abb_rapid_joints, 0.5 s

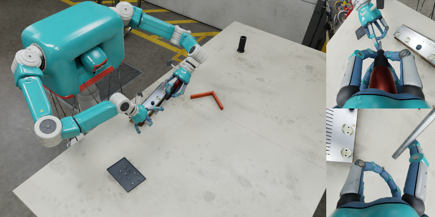R joints 63 38 -67 106 -119 54 -76, 458 -4 80, 24 56 -79, 91 -40 -1, 0, tips 0 -5 110, 75 0 122, 0 6 109, -76 0 122. L joints 54 44 -37 90 -73 78 -135, 481 112 181, -14 -75 -64, -99 6 13, 22, tips 0 19 120, 18 0 120, 0 -17 119, -18 0 120. Torso joints 396. Base. Camera 1098 -713 1091, -45 56 -70, 78 63 0
T_ROB_R: MoveAbsJ [62.9,38.1,-67.0,106.5,-118.6,53.7,-75.9], vmax, fine, tool0;
T_ROB_R: g_MoveTo 0.0;
T_ROB_R: Set_thumb [0.0,-5.5,109.6];
T_ROB_R: Set_index [75.1,0.0,121.6];
T_ROB_R: Set_middle [0.0,5.7,109.4];
T_ROB_R: Set_ring [-75.6,0.0,122.0];
T_ROB_L: MoveAbsJ [54.4,44.3,-36.5,90.3,-72.9,77.6,-135.2], vmax, fine, tool0;
T_ROB_L: g_MoveTo 22.0;
T_ROB_L: Set_thumb [0.0,18.5,120.0];
T_ROB_L: Set_index [17.5,0.0,119.7];
T_ROB_L: Set_middle [0.0,-16.9,119.5];
T_ROB_L: Set_ring [-17.9,0.0,120.0];
Set_torso [395.7];
Set_base [0.0,0.0,0.0];

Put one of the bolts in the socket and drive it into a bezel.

T_ROB_R: MoveAbsJ [62.9,38.1,-67.0,106.6,-118.7,53.7,-75.9], vmax, fine, tool0;
T_ROB_R: Set_thumb [0.0,0.6,104.4];
T_ROB_R: Set_index [76.0,0.0,121.5];
T_ROB_R: Set_middle [0.0,-5.0,100.8];
T_ROB_R: Set_ring [-75.5,0.0,122.1];
T_ROB_L: MoveAbsJ [54.0,43.1,-37.6,91.4,-74.5,75.8,-134.0], vmax, fine, tool0;
T_ROB_L: g_MoveTo 7.2;
T_ROB_L: Set_thumb [0.0,-1.2,108.1];
T_ROB_L: Set_index [-9.5,7.0,100.7];
T_ROB_L: Set_middle [-1.0,3.2,107.3];
T_ROB_L: Set_ring [9.2,7.0,101.1];
Set_base [-0.2,0.0,0.0];
